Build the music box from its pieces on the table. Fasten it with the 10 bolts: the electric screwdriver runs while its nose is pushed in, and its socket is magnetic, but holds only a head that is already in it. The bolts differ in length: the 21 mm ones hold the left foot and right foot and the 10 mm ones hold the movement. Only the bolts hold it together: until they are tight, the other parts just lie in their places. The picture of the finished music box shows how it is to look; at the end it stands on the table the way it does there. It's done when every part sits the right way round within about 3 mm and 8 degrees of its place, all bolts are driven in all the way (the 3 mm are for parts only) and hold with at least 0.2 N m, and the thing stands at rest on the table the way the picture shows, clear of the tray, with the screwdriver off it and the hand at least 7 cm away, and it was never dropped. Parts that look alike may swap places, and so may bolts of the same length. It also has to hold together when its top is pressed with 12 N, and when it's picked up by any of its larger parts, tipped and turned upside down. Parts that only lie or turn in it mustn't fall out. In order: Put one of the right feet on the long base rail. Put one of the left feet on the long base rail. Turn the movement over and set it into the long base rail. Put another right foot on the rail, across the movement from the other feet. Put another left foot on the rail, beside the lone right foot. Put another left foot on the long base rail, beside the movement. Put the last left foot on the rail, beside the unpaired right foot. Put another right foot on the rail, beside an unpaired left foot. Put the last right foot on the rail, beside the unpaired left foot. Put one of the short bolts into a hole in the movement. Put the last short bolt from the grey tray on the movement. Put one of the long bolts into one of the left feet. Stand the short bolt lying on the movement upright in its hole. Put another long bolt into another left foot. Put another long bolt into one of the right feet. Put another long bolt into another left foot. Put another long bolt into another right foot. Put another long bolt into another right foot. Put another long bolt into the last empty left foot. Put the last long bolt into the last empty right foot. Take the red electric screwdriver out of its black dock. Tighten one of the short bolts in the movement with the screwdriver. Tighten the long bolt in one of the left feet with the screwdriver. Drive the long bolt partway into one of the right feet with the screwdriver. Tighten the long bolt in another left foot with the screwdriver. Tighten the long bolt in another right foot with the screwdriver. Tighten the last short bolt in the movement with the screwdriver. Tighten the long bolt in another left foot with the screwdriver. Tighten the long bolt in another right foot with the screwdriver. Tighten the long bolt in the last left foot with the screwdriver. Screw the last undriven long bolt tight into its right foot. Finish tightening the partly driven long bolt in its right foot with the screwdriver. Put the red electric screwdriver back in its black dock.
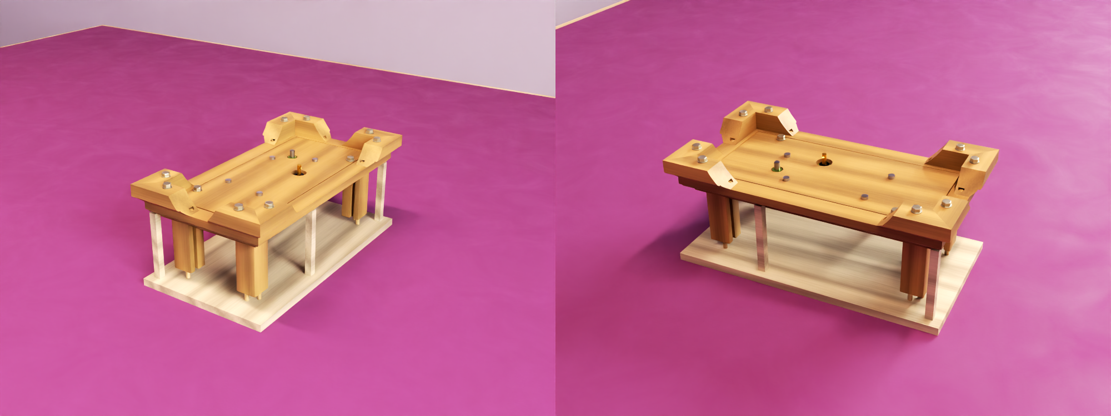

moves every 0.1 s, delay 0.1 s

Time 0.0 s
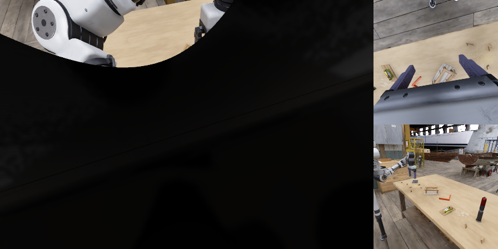C569 R522569330500600500405500468110e439542314 E481568

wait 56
E501499
E514484
E536457
E559430
E568419
E559430
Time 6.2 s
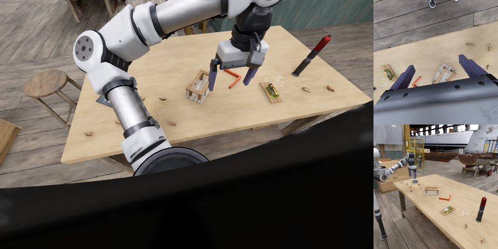C555 R541574319500600500401500487110e456547320 E493555

hold
hold
hold
hold
hold
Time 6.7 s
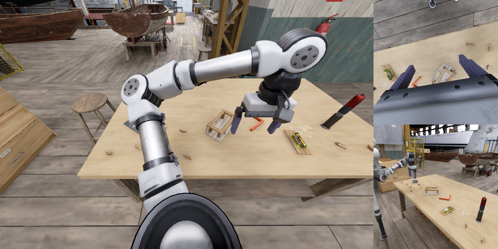C547 R552578311500600500400500500110e468550323 E500546

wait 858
R499498502500499500495
R495492507500496500500e491486491
R489487513500492500479e483479484
R483490519500486500500
R480496524500483500486
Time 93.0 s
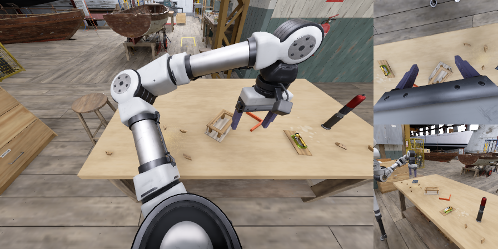C546 R549574315500600500400500491089e465545320 E500546

R478502527500481500500
R477507527500481500495
R476510527500481500500
R476512529500481500500
R475514530500481500500
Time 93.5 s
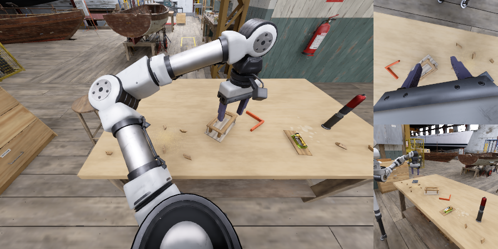C547 R537576330500600500409500458072e454546314 E500546

R474516530501481500500
R473520530501482500500
R473522530500482500500
R474522530500481500500
R474521529500481501500
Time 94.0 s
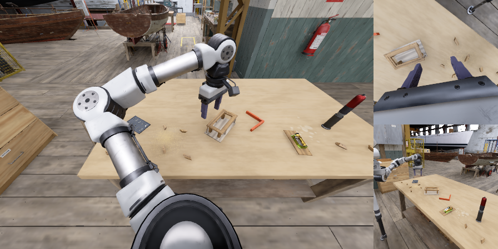C547 R523586346501600499430500429072e444552309 E500546

R473524529501481501500
R472528529501481500500
R474532529500482500500
R476535529500482500500
R477537529501481500500
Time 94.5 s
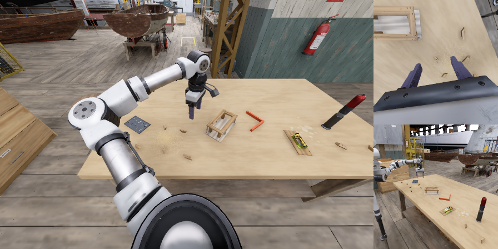C547 R509601362500600499458499409072e439558307 E500546

R476540528501482500500
R476542526500483500500
R479544523500485500500
R484545518501488500500
R489543513501492501500
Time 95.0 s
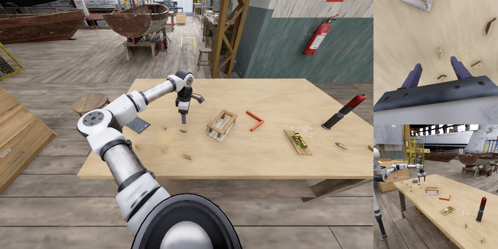C547 R497624376500600499489499401072e437568307 E500546

R494534508501496500500
R499523505
R500511502
hold
hold
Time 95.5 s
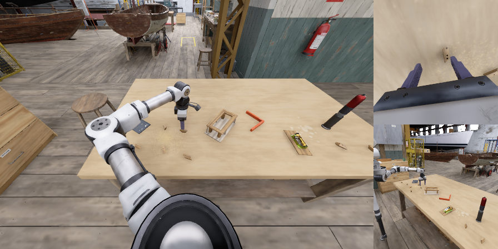C547 R494637379501600500494500400072e437576308 E500546

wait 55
R500502499
R502508497499499501500
R503515495499498501500
R503517496
R501515499
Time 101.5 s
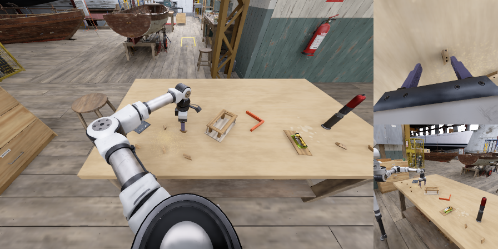C547 R495640378500600499495499400072e437577309 E500546

R501508501
R500502503
R500497504
R500495504
R500495505
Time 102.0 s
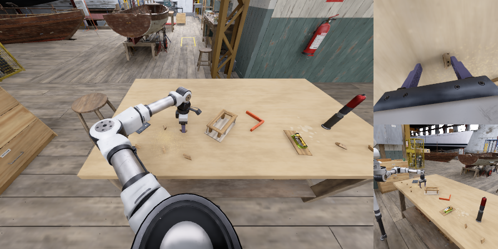C547 R496644378500600499496499400072e438579309 E500546

R500496506
R500497506
R501498506
R501499507
R500499506
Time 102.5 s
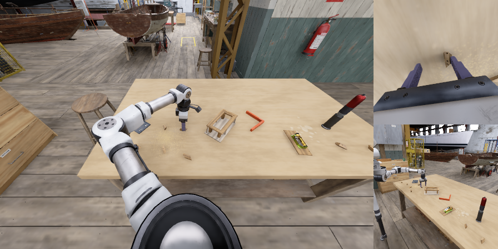C547 R496642381500600499496499400072e440578311 E500546

R501497500
R502494493500500500468
R503494489
R502497489
R502499493
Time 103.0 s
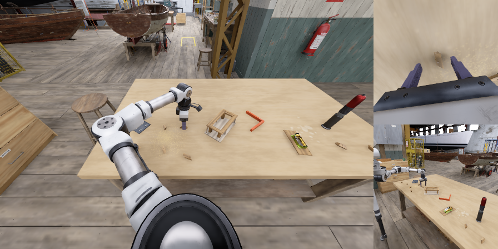C547 R496640380500600500496499400071e439577310 E500546

hold
hold
hold
hold
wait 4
Re501482500
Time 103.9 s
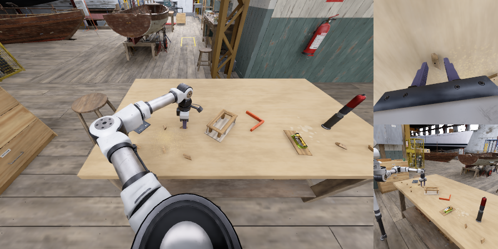C547 R497640378500600499496499400040e439576310 E500546

hold
hold
hold
hold
hold
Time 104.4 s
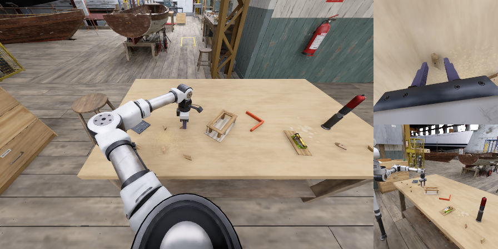C547 R497640378500600499496499400040e439573310 E500546

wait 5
R500502500500500500492
R500507500
R499512501501499500500
R500513501
R500511500500500499471
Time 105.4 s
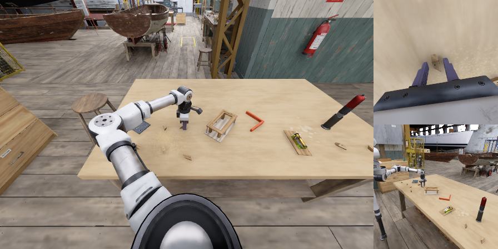C547 R497644379500600500497500400032e439574310 E500546

R500507500
hold
hold
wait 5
Re500495500
hold
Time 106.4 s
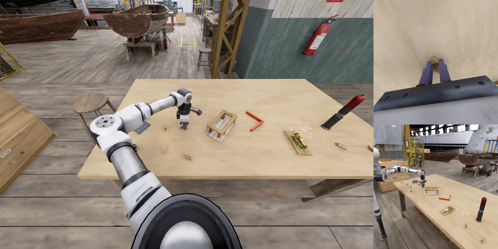C546 R497646379501600500496500400016e439576310 E500546

hold
hold
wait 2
R500497499
R501488498
R507475497501503500500
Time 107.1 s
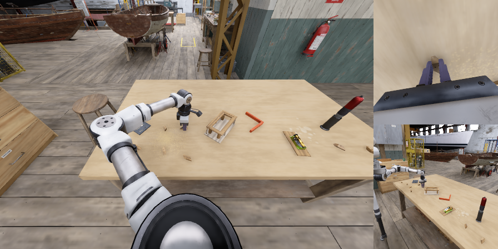C547 R497647378500600500496500400016e439576310 E500546

R515465494500508500500
R523464491500513500500
R528468488500516500500
R531474487500516500500
R533479487500517500500
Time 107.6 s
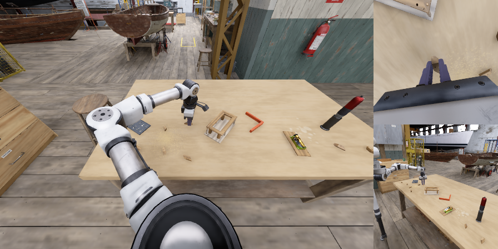C547 R506631375500600501479501402016e441567311 E500546

R533484487500517500500
R532487487499517500500
R532491486499517500500
R532496486500517500500
R527501488500515500500
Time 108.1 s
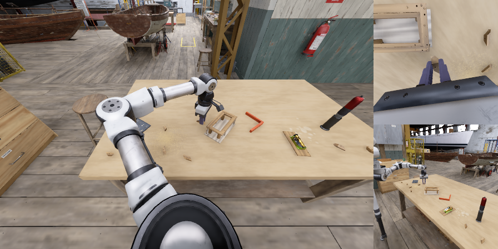C547 R525622366500600500447500415016e450563317 E500546

R519508492500511500500
R511509496500507499500
R505505499
hold
hold
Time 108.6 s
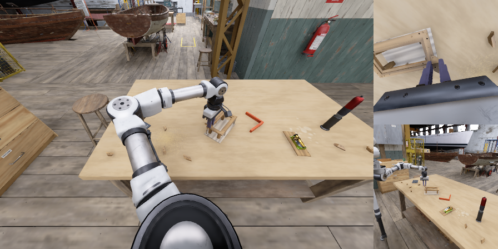C547 R533625363501600500435501424016e453565319 E500546

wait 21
R500501500
R501504502
R502508504
R502509503
R501508501
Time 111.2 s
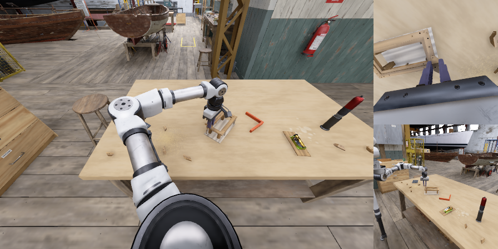C547 R533627364501600500435501424016e454566320 E500546

R500506500
R500505500
R500504500
R500504500
hold
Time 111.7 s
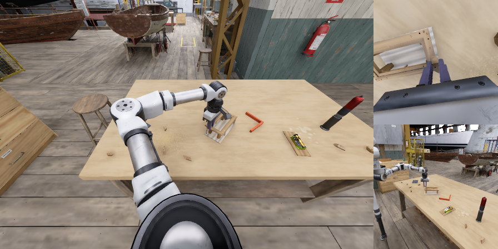C546 R533630365501600500435501424016e454567320 E500546

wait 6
R500501500
R500500501
hold
R500501501
R500502500
R500503500
hold
hold
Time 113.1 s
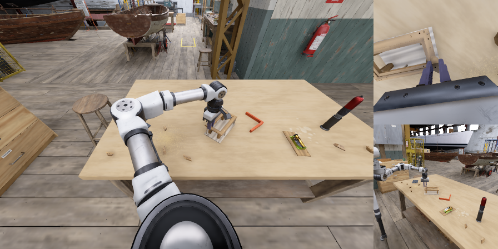C546 R533630365501600500435501424016e454567320 E500546

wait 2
Re501494500
hold
R500499500500500501500
R500494500
R500489499
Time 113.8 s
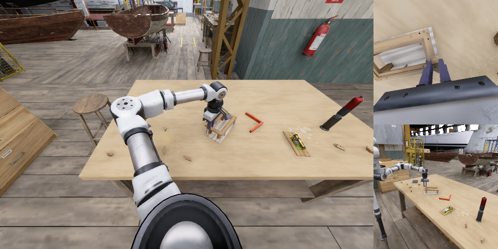C547 R533630365500600500435500424016e454566320 E500546

R500487497
R500492497500500501500
R500497499
hold
hold
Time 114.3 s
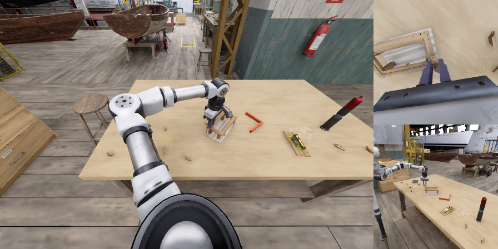C547 R533626364499600500435500424016e454563320 E500546

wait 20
R500501501
R500504502
R500508503
R500509502
R500507501
R500505500
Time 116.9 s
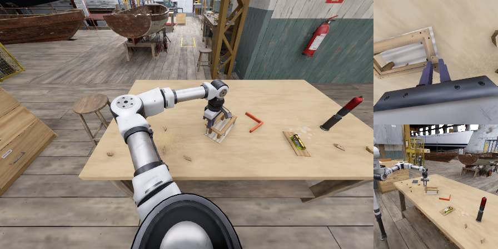C547 R533628365499600500435500424016e455564320 E500546

R500504500
R500504500
R500504500
hold
hold
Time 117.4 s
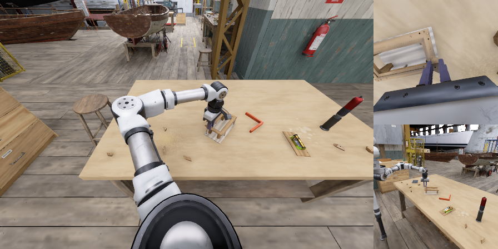C546 R533630365499600500435500424016e455565321 E500546

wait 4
R500502501
R500500501
hold
hold
R500501501
R500502501
R500503501
hold
hold
hold
Re500497499
hold
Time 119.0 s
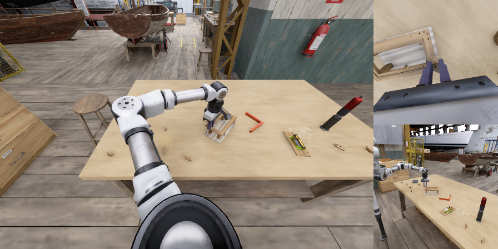C546 R533630365500600500435500424016e455565321 E500546

R500501500
R501496499
R501491499
R501488498500500499500
R500490498
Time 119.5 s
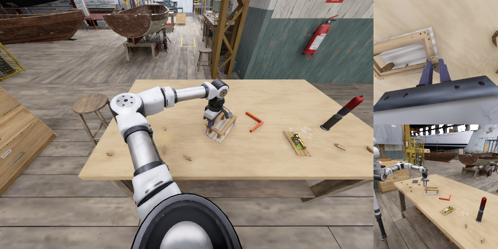C547 R534627365499600500435500424016e455563320 E500546

R499495499
hold
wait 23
R500501500
R500505502
R500508503
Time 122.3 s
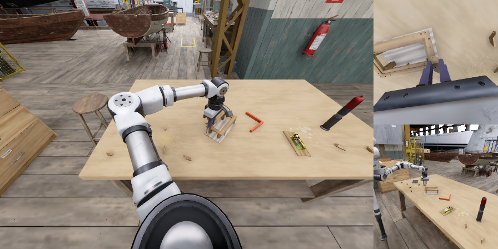C547 R533625364500600500435500424016e454562320 E500546

R500508502
R499507500
R499505500
R500504500
R500503500
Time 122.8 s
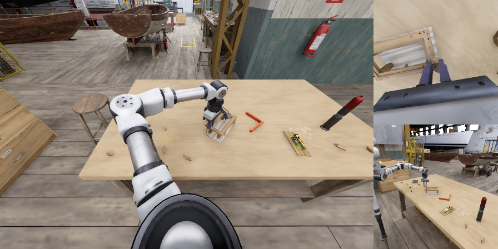C547 R533629365500600500435500424016e455563320 E500546

R500503500
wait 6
R500501500
R500500500
R500500501
hold
R500501501
R500502500
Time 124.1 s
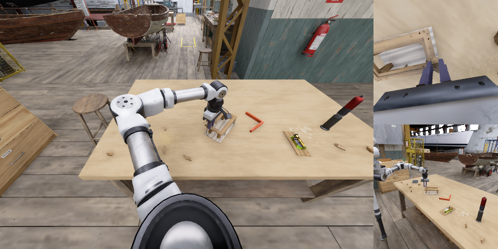C546 R533630365500600500435500424016e455564320 E500546

R500502500500499500500
hold
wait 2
Re501496500
hold
R500500500
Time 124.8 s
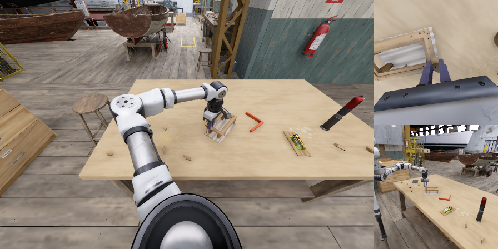C546 R533630365500600500436500423016e455563320 E500546

R501495500
R501490499
R501487498
R500490497
R500495498500501501500
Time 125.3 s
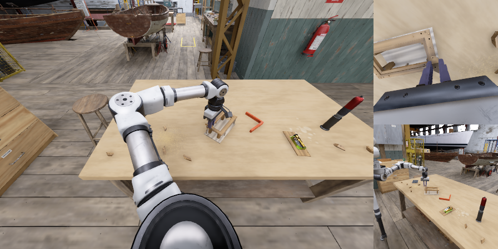C546 R533626365500600500436500423016e455561320 E500546

hold
R500500500500500500500
hold
hold
hold
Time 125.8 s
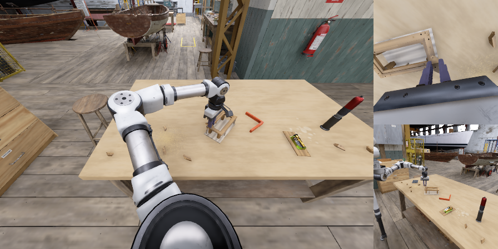C547 R533625364500600500435500424016e455560319 E500546

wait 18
R500501501
R500504502
R499508504
R499509503
R500508501
R500506500
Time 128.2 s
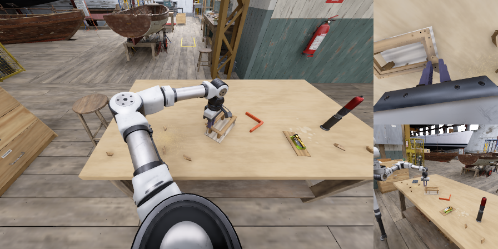C547 R533628365500600500435500424016e455562320 E500546

R500505500
R500504500
R500504500
hold
hold
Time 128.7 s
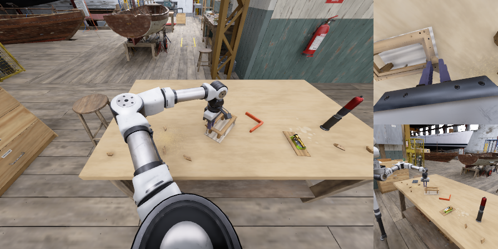C546 R533630365500600500435500424016e455563320 E500546

R500503501
hold
hold
hold
R500502501
R500501501
R500500501
hold
R500501501
R500502501
R500503501
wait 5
R500502501
R500498500
R501493500
R501488498
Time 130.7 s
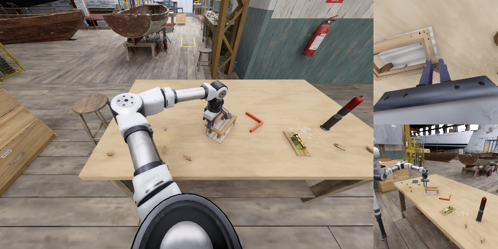C547 R533629365500600500435500424016e455563320 E500546

R501488497500501500500
R501493498
hold
hold
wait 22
R499502500
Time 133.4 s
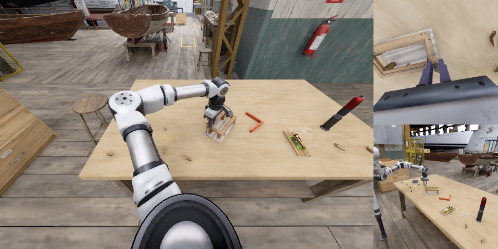C547 R534625364500600500435500424016e455560320 E500546

R498506502
R498508503
R499508502
R500506500
R500505500
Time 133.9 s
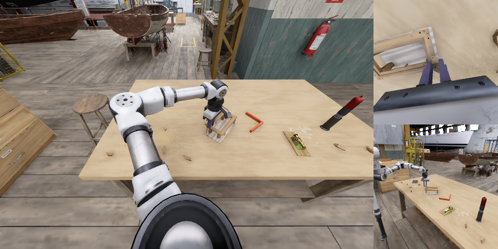C547 R533629365500600500435500424016e455562320 E500546

R500504500
R500504500
R500503500
R500503500
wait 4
R500503500500500501515
R500503500500500501509
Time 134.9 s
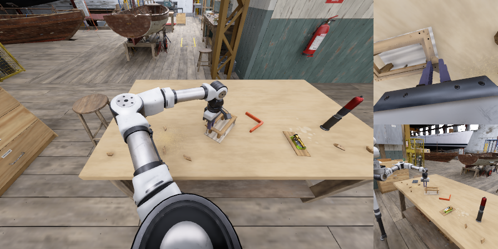C546 R533630365500600500435500424016e455563320 E500546

R500503500500500500500
hold
hold
hold
R500498500
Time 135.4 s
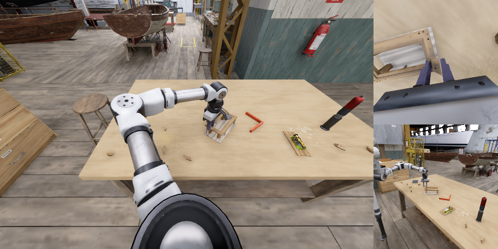C547 R533631365500600500435500424025e455563320 E500546

R500494500
R500489500
R499485500
R499483500
R500489500
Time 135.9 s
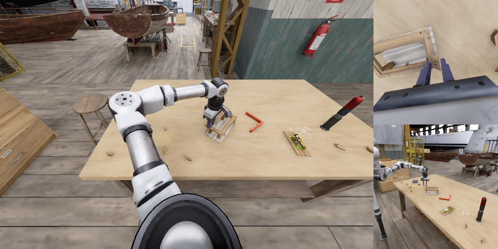C547 R533626365500600500435500424025e455561320 E500546

hold
R500500500
hold
Re501495499
hold
hold
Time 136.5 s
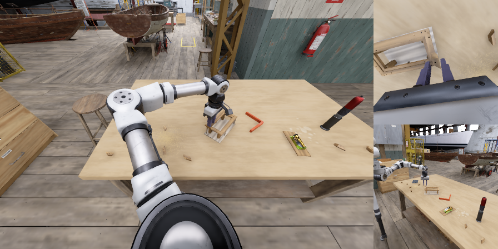C547 R533623365500600500435500424025e455558319 E500546

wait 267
R500500500500500500505
R495493501500501500500
R486485503500502500506
R472484507500505500500
R460489510500508500500
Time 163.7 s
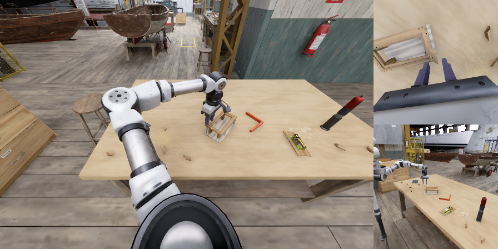C547 R529619366500600500433500426031e454557318 E500546

R452495511500510500500
R450499512500510500500
R448504512500509500500
R447508512500509500500
R448512511500509500500
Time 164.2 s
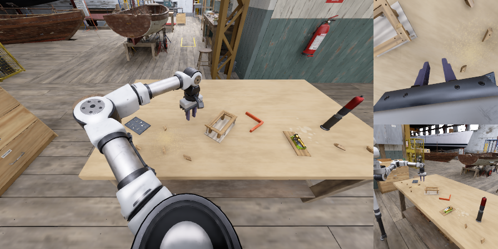C547 R503618372500600501421501439031e440558308 E500546

R450515510500509501500
R451517510500509501500
R452519511500509500500
R455524511500509500500
R460529510500509500500
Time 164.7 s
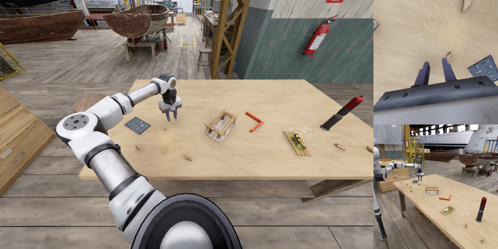C546 R474629379500600500411501454031e430566299 E500546

R471530507500506500500
R482527504500503501500
R492518502
hold
R500501500
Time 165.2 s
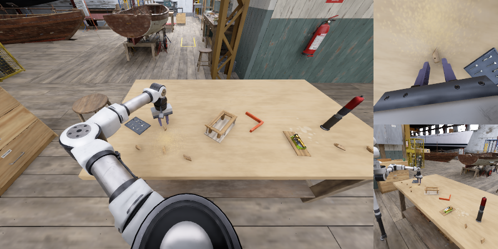C547 R465640381500600500408500460031e428572298 E500546

hold
hold
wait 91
R499506500
R498515500500499500500
R499519500
